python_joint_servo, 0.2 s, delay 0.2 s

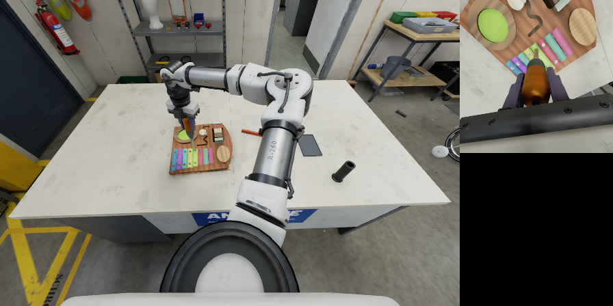R joints 27 105 -100 91 -75 80 82, 765 172 195, 0 -1 -100, -34 -94 0, 34. Torso joints 659. Base. Head 0 52. Camera 245 0 683, 62 0 -79, 0 -100 0
arm.servo_j([0.467, 1.840, -1.738, 1.592, -1.303, 1.404, 1.424])
arm.gripper.move(0.034)
torso.move(0.659)
base.move(0.000, 0.000, 0.000)
head.move(-0.001, 0.907)

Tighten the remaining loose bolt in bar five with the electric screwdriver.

arm.servo_j([0.464, 1.835, -1.744, 1.591, -1.307, 1.401, 1.425])
arm.gripper.move(0.000)
head.move(-0.002, 0.907)
